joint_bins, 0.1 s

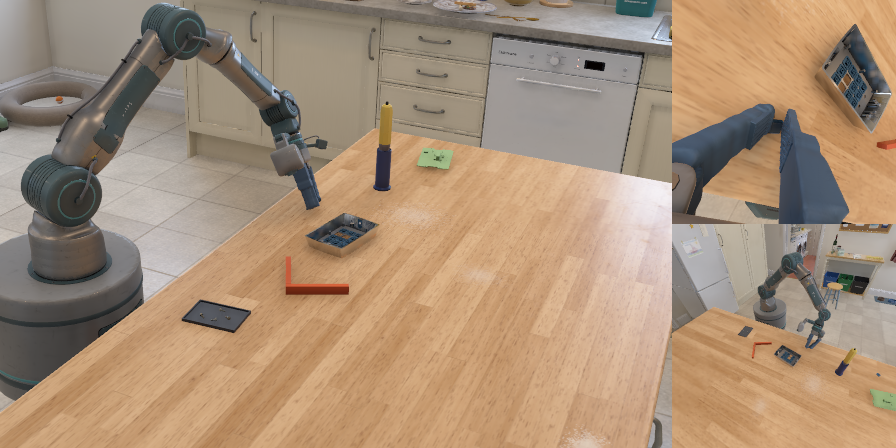R joints -70 40 94 -40 52 -101, 351 516 30, 48 -16 -86, 23 -93 30, 14. Torso joints 30. Base. Camera 1196 -1203 914, -37 82 -44, 90 43 3

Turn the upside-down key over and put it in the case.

126 127 135 108 125 151 35 128 128 128 128
